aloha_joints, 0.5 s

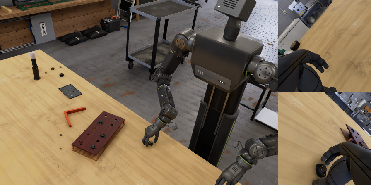R joints -8 27 -44 112 -22 -73 72, 351 -140 776, 1 -1 -100, 95 -31 1, 42, tips 13 12 105, 20 67 105, 5 66 105, -8 34 56, -17 33 50. L joints 18 78 -53 123 30 -40 50, 405 293 902, -1 0 -100, -97 26 0, 42, tips 12 -12 104, 20 -67 106, 5 -67 105, -8 -34 55, -17 -33 50. Torso joints 817. Base. Camera 1167 432 1787, -63 -53 -57, -68 73 8
[0.310, 1.359, -0.932, 2.153, 0.519, -0.698, 0.869, 0.52, 0.012, -0.012, 0.104, 0.020, -0.067, 0.106, 0.005, -0.067, 0.105, -0.008, -0.034, 0.055, -0.017, -0.033, 0.050, -0.135, 0.471, -0.764, 1.951, -0.390, -1.275, 1.261, 0.52, 0.013, 0.012, 0.105, 0.020, 0.067, 0.105, 0.005, 0.066, 0.105, -0.008, 0.034, 0.056, -0.017, 0.033, 0.050, 0.817, 0.000, 0.000, 0.000]

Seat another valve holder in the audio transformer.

[0.309, 1.360, -0.932, 2.154, 0.518, -0.697, 0.870, 0.52, 0.013, -0.012, 0.104, 0.020, -0.067, 0.106, 0.005, -0.066, 0.106, -0.008, -0.034, 0.055, -0.017, -0.033, 0.050, -0.136, 0.475, -0.761, 1.963, -0.388, -1.282, 1.257, 0.47, 0.013, 0.015, 0.104, 0.020, 0.064, 0.105, 0.005, 0.063, 0.105, -0.008, 0.034, 0.055, -0.017, 0.033, 0.050, 0.817, 0.000, 0.000, 0.000]
